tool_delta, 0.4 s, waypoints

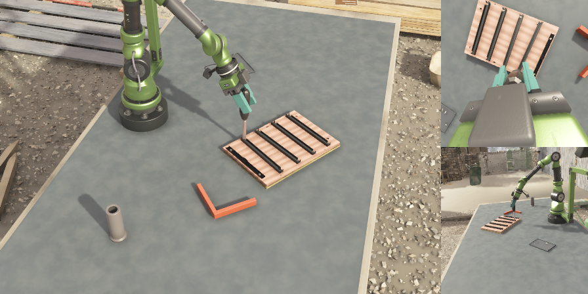R 68 1039 1370, 45 88 -17, -36 1 -93, 34. Camera 1203, -1 66 75, 100 2 0

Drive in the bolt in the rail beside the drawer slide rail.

R501500499500500499466
